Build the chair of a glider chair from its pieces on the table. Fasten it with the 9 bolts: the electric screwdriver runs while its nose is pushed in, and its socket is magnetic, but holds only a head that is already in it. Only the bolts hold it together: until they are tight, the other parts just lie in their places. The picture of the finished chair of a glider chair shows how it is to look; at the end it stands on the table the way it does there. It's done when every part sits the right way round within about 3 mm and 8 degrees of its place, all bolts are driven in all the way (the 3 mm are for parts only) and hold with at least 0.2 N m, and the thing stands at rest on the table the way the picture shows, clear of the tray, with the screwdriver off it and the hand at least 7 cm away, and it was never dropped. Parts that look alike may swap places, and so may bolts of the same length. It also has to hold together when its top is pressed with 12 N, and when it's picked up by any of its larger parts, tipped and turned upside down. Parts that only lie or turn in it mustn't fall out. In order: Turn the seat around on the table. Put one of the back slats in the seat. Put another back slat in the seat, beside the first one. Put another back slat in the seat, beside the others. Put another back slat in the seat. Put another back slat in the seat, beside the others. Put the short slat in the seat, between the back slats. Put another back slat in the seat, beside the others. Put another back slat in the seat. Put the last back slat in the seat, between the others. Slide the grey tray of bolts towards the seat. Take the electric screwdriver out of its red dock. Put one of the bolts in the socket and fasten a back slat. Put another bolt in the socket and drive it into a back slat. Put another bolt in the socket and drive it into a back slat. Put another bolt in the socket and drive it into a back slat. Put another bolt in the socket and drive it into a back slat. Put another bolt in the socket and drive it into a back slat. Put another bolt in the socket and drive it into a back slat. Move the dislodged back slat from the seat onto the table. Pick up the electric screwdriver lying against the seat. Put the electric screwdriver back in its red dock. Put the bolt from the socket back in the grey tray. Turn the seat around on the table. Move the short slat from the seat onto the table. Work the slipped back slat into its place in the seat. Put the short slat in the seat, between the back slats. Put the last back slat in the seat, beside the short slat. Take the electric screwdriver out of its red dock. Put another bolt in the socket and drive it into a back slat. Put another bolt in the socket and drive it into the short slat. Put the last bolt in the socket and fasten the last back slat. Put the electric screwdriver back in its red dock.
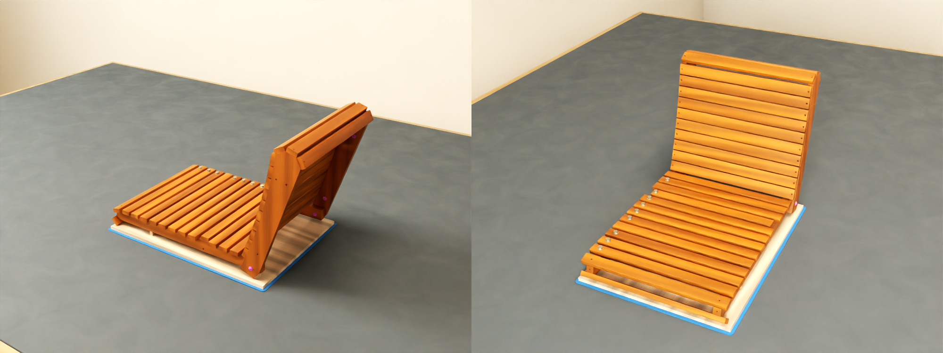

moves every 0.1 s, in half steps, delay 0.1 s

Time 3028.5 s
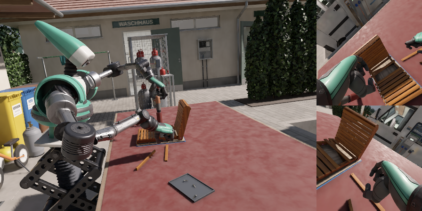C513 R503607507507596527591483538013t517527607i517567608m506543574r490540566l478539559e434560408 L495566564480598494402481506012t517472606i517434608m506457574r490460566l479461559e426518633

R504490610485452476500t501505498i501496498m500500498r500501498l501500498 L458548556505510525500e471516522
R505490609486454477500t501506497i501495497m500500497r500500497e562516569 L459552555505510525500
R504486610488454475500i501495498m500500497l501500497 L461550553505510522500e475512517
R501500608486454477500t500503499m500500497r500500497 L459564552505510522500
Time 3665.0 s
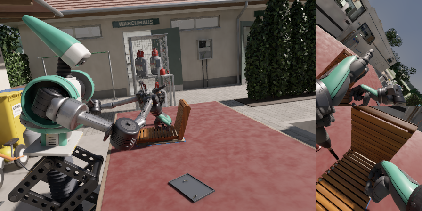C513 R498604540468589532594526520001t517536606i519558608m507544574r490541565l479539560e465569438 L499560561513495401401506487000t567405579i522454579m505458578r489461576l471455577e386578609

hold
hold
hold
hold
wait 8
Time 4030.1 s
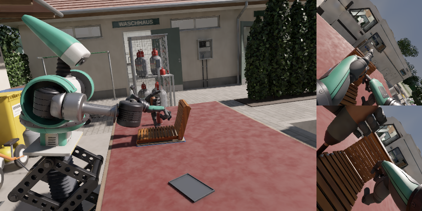C513 R504595540538591486587469538030t516516607i516578608m506543574r490540566l479539560e470553452 L494567561538498408408501462000t567406579i522450581m505454580r488456579l470447579e371588597

hold
hold
hold
hold
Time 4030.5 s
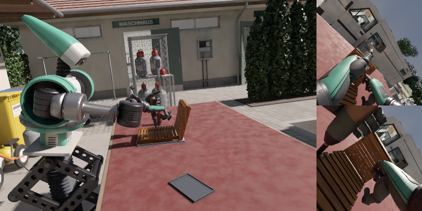C513 R504595540538591486587469538030t516516607i516578608m506543574r490540566l479539560e470553452 L494567561538498408408501462000t567406579i522450581m505454580r488456579l470447579e370588597

hold
hold
hold
hold
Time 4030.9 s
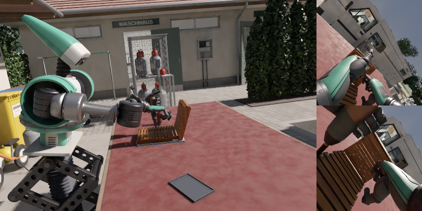C513 R504595540538591486587469538030t516516607i516578608m506543574r490540566l479539560e470553452 L494567561538498408408501462000t567406579i522450581m505454580r488456579l470447579e370588597

hold
hold
hold
L500496500498500503500e498490511
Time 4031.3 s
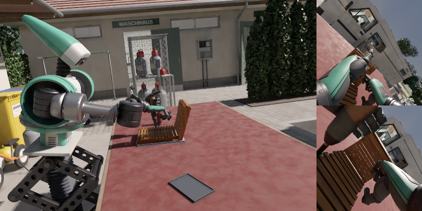C513 R504595540538591486587469538030t516516607i516578608m506543574r490540566l479539560e470553452 L494567561538498408408501462000t567406579i522450581m505454580r488456579l470447579e370588597

L498484499501500503500
L498474499
L497468501i500501497
L496472499
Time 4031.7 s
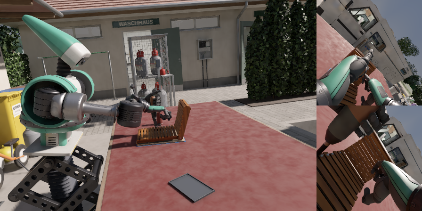C513 R504596540538591486587470538030t516516607i516578608m506543574r490540566l479539560e470554452 L494565561538498407407501462000t567406579i522450581m505454580r488456579l470447579e371586599

L497486498
Lm500500496
hold
L500498500502500501500
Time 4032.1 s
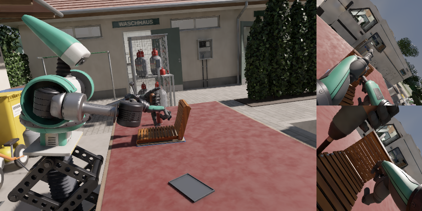C513 R504595540538591486587469538030t516516607i516578608m506543574r490540566l479539560e470553452 L494562561538498408408500462000t567406579i522450581m505454580r488456579l470447579e371584601

hold
hold
hold
L500498500
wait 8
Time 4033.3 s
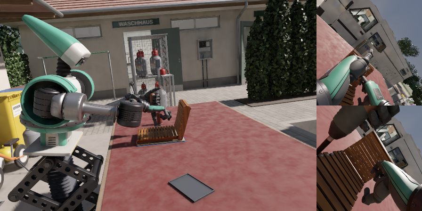C513 R504595540538591486587469538030t516516607i516578608m506543574r490540566l479539560e470553452 L494562561538498408408500462000t567406579i522450581m505454580r488456579l470447579e371584601

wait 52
L498492499
L498476499
L500462507
L502452525e507474526
L505454551
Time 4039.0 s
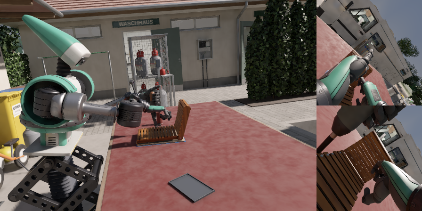C513 R504595540538591486587469538030t516516607i516578608m506543574r490540566l479539560e470553452 L494558562538498408408500462000t567406579i522450581m505454580r488456579l470447579e371582604

L509464578
L512476594500500500500
L515480601e527502503
L515480598499500497500
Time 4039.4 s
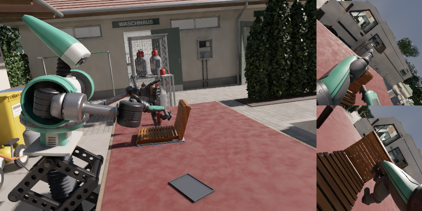C513 R504595540538591486587469538030t516516607i516578608m506543574r490540566l479539560e470553452 L495551575538498408408500462000t567406579i522450581m505454580r488456579l470447579e374580605

L512480591e530490513
L510484583
L510486576
L511490564
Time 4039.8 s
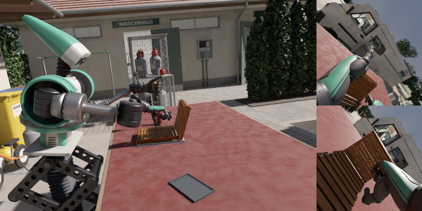C513 R504596540538591486587469538030t516516607i516578608m506543574r490540566l479539560e470553452 L498548594538497408408501462000t567406579i522450581m505454580r488456579l470447579e381579607

L508496553
L505504539
L504512524
L502514508
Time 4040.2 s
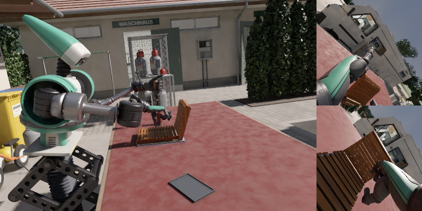C513 R504595540538591486587469538030t516516607i516578608m506543574r490540566l479539560e470553452 L500547606538497408408501462000t567406579i522450581m505454580r488456579l470447579e386577609

L500510500
hold
hold
hold
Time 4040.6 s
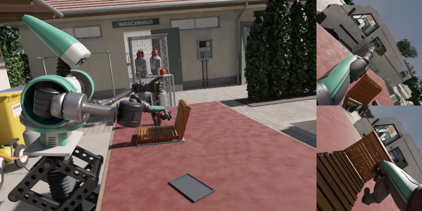C513 R504595540538591486587469538030t516516607i516578608m506543574r490540566l479539560e470553452 L500550607538497408408501462000t567406579i522450581m505454580r488456579l470447579e386578608

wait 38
L497500498
L493502496
L493508496
L498512496501500498500
L499518497
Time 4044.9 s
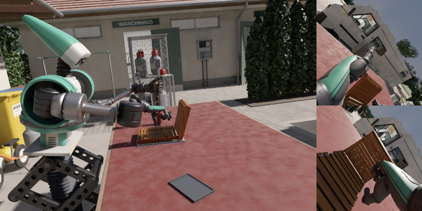C513 R504595540538591486587469538030t516516607i516578608m506543574r490540566l479539560e470553452 L500551606538497408408501462000t567406579i522450581m505454580r488456579l470447579e385579608

L501520498
L500520500
L498518499e497502498
L498512499
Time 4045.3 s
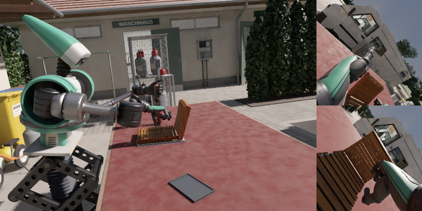C513 R504595540538591486587469538030t516516607i516578608m506543574r490540566l479539560e470553452 L500555606538496408408501462000t567406579i522450581m505454580r488456579l470447579e386581606

hold
hold
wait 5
L498500499
L500512500
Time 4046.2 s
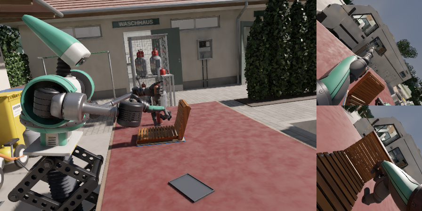C513 R504595540538591486587469538030t516516607i516578608m506543574r490540566l479539560e470553452 L500557606538496408408501462000t567406579i522450581m505454580r488456579l470447579e385581606

L500528500
L500544500
L498550499
L498550499
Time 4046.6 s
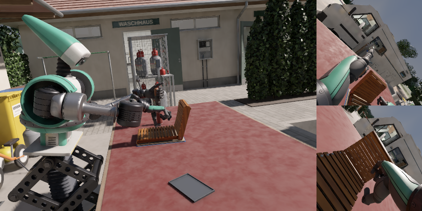C513 R504595540538591486587469538030t516516607i516578608m506543574r490540566l479539560e470553452 L500562606538496408408501462000t567406579i522450581m505454580r488456579l470447579e385583604

L498542499
L500530500
L498518499502500501500
L498510499
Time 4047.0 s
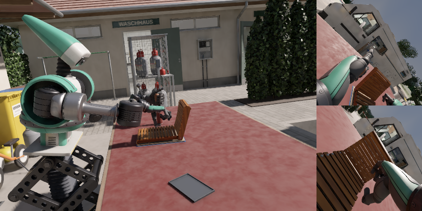C513 R504595540538591486587469538030t516516607i516578608m506543574r490540566l479539560e470553452 L500571606538496408408501462000t567406579i522450581m505454580r488456579l470447579e386586601

L498510499
L500510500
L500512500
L500514500
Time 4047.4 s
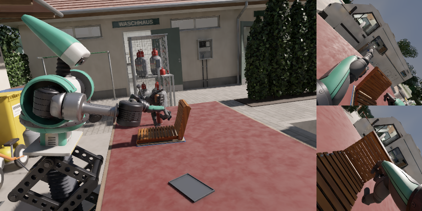C513 R504595540538591486587469538030t516516607i516578608m506543574r490540566l479539560e470553452 L500572606538497408408502462000t567406579i522450581m505454580r488456579l470447579e386586601

L500516500
hold
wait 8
L501508503
L501498503
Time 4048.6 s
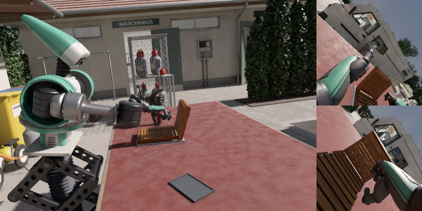C513 R504595540538591486587469538030t516516607i516578608m506543574r490540566l479539560e470553452 L500572606538498408408502462000t567406579i522450581m505454580r488456579l470447579e386586601

L505496503
L512500503e508498503
L511502505
L504500505
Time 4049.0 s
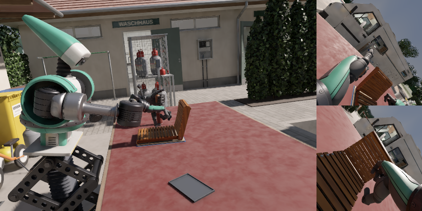C513 R504595540538591486587469538030t516516607i516578608m506543574r490540566l479539560e470554452 L501573607538497408408501462000t567406579i522450581m505454580r488456579l470448579e387586601

L496496507
L491496506
L490498505
L491498503
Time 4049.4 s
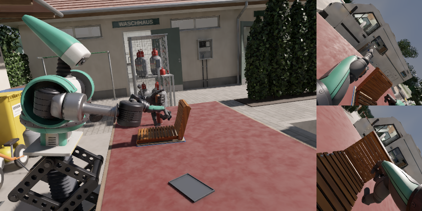C513 R504595540538591486587469538030t516516607i516578608m506543574r490540566l479539560e470553452 L500572608538496408408501462000t567406579i522450581m505454580r488456579l470448579e387586601

L489500502
L487500501
L488500497r500501496
L489500495i500501497
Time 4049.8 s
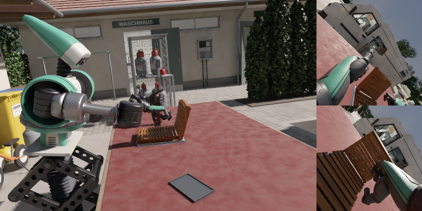C513 R504595540538591486587469538030t516516607i516578608m506543574r490540566l479539560e470553452 L499572608538496407407502462000t567406579i522450581m505454580r488456579l470447579e386586601

L490500493
L493500493
L495500490
L498500489
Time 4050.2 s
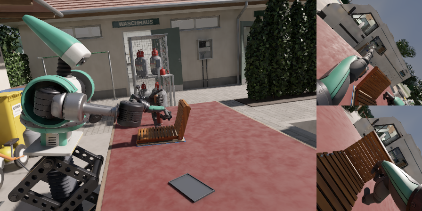C513 R504596540538591486587470538030t516516607i516578608m506543574r490540566l479539560e470554452 L498572607537496407407504463000t567406579i522451581m505454580r488456579l470447579e385587600

L499500487
L502500487l501501499
L505500489
L508500488m500500496
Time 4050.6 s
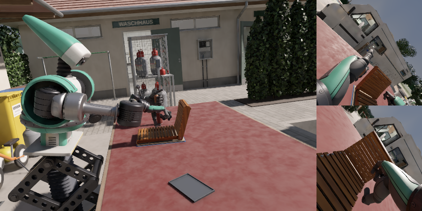C513 R504596541538591486587469538030t516516607i516578608m506543574r490540566l479539560e470554452 L499572606537498407407504463000t567406579i522451581m505454580r488457578l470447579e385587600

L508500491l500501499
L509498494
L508498498i500501496
L507500500m500500496l500501499
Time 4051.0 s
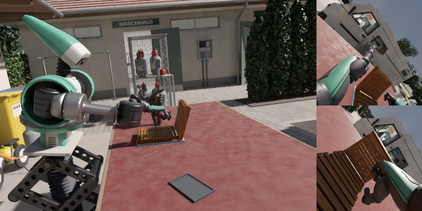C513 R504595540538591486587469538030t516516607i516578608m506543574r490540566l479539560e470554452 L500572605538498407407502462000t567406579i522451581m505455580r488457578l471448579e386586601

L506500502
L504500505
L501498506r500500496l500501499
L497498508m500500495
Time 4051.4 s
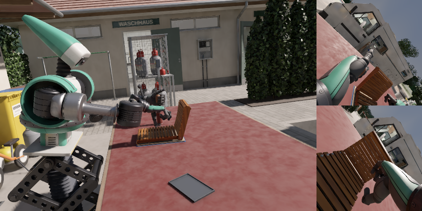C513 R504595540538591486587469538030t516516607i516578608m506543574r490540566l479539560e470554452 L501573606538497408408501462000t567406579i522451581m505455580r489457578l471449579e387586601

L493498503
L489498495
L489498491500500500500
hold
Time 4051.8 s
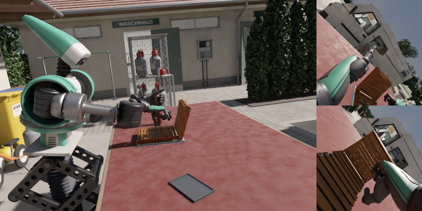C513 R504595540538591486587469538030t516516607i516578608m506543574r490540566l479539560e470554452 L500573607538497408408501462000t567406579i522451581m505455579r489457578l471449579e387586601

hold
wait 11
L498498499
L500498500
L502498501
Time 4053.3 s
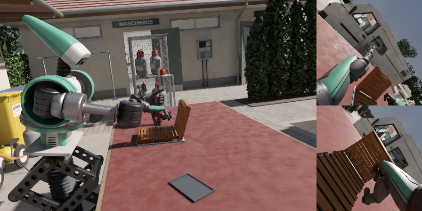C513 R504595540538591486587469538030t516516607i516578608m506543574r490540566l479539560e470554452 L500573606538496407407502462000t567406579i522451581m505455579r489457578l471449579e386587601

L503498502
hold
L500500500
L500502500
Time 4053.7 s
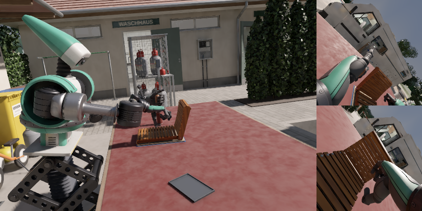C513 R504595540538591486587469538030t516516607i516578608m506543574r490540566l479539560e470554452 L500573607538496408408501462000t567406579i522451581m505455579r489457578l471449578e387586601

L500502500
L500502500
L498502499
L498504499
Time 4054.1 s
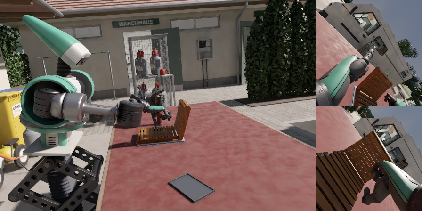C513 R504595540538591486587469538030t516516607i516578608m506543574r490540566l479539560e470554452 L500573607538496408408501462000t567406579i522451581m505455579r489457578l471449579e387587601

L498504499
hold
hold
hold
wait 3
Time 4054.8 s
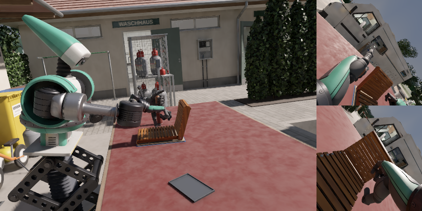C513 R504595540538591486587469538030t516516607i516578608m506543574r490540566l479539560e470554452 L500574607538497408407501462000t567406579i522451581m505455579r489457578l471449579e387587600

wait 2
L500502500t499499501i500501497m500500496r500500497
Li500497506m500495508r500497506l500497503
Lt499499500i501482519m500483522r499483520l499490508
Lt495497500i502476521m500463530r499471525l498485511
L498502499t495497500i501474516r498470520l498490507
Lt495497500m500479509l498492504
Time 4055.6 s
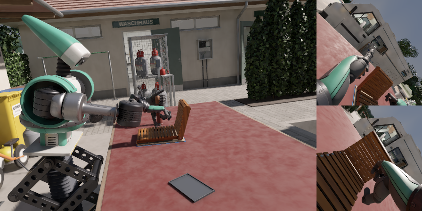C513 R504595540538591486587469538030t516516607i516578608m506543574r490540566l479539560e470554452 L500574607538497408408502462000t568406580i523437598m505439601r488443597l470440586e387587601

Lt495497500i500491503m500491502r499490502l499496502
Lt495498500i500496501
L502504501t496498500r500498500
L502504508
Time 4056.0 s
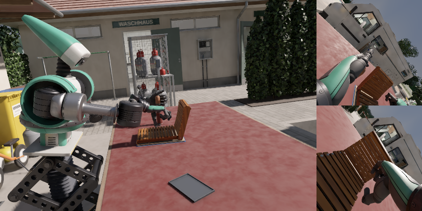C513 R504595540538591486587469538030t516516607i516578608m506543574r490540566l479539560e470554452 L500574607538498408408501462000t565404580i523420605m505416611r486423605l468432591e387587601

L502504518
L504502534e515488510
L506502549
L508498568t501500500
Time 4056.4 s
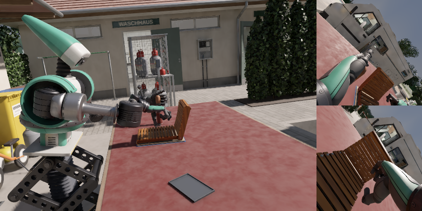C513 R504595540538591486587469538030t516516607i516578608m506543574r490540566l479539560e470554452 L501574610538498408408501462000t562403580i523420605m505416611r487422605l468432591e388585602

L506500578498500499500t502501500
L507500581t502501500
L507500574
L505498558
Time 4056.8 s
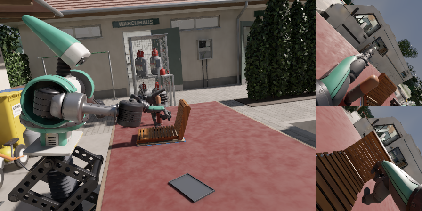C513 R504595540538591486587469538030t516516607i516578608m506543574r490540566l479539560e470553452 L502574625538496408407501462000t563404580i523420605m505416611r487422605l468432591e398580605

L503498540
L500498522
hold
hold
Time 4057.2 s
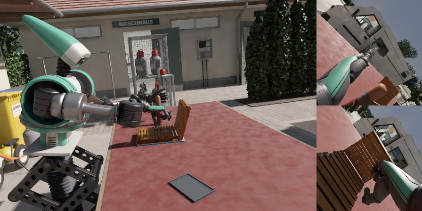C513 R504595540538591486587469538030t516516607i516578608m506543574r490540566l479539560e470553452 L503574634538496408408501462000t564404580i523420605m505416611r487422605l468432591e405574608

L501500498
hold
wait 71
R497496501499498502500
R489490498498494506500
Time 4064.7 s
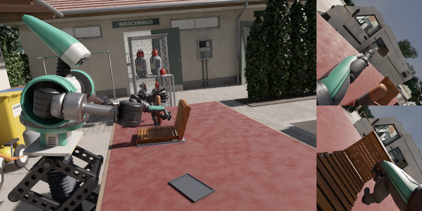C513 R504595540538591486587469538030t516516607i516578608m506543574r490540566l479539560e470553452 L503574634538496408408501462000t564404580i523420605m505416611r487422605l468432591e405574608

R481480497496486509500
R470472495496478514500
R463466495495474518500e510478471
R461464494494474520500
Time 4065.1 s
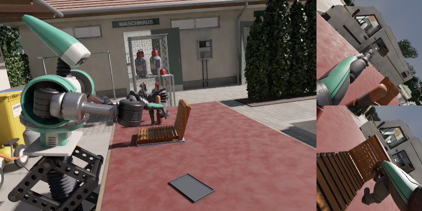C513 R499592540533594487585477548030t516516607i516578608m506543574r490540566l479539560e471552449 L503574634538496408408501462000t564404580i523420605m505416611r487422605l468432591e405574608

R463464495494474520500
R467468495493476517500
R474476495496480514500
R479482496497486512500
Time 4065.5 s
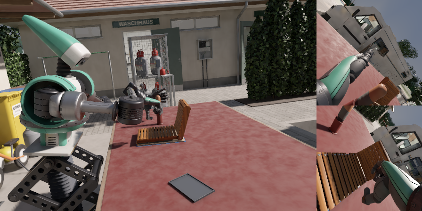C513 R492585539523597488577489563030t516516607i516578608m506543574r490540566l479539560e472548444 L503574634538496408408501462000t564404580i523420605m505416611r487422605l468432591e405574608

R485486497499490509500
R492492497
R498496499499498502500
hold
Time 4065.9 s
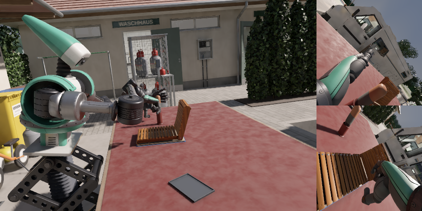C513 R489583538519597489574493567030t516516607i516578608m506543574r490540566l479539560e473547442 L503574634538496408408501462000t564404580i523420605m505416611r487422605l468432591e405574608

hold
hold
hold
hold
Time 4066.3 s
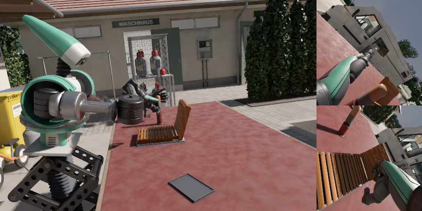C513 R489583538519597488574494568030t516516607i516578608m506543574r490540566l479539560e473547443 L503574634538496408408501462000t564404580i523420605m505416611r487422605l468432591e405574608

hold
hold
hold
hold
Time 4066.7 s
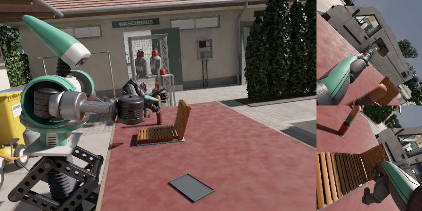C513 R489583538519597488574494567030t516516607i516578608m506543574r490540566l479539560e473547443 L503574634538496408408501462000t564404580i523420605m505416611r487422605l468432591e405574608

done
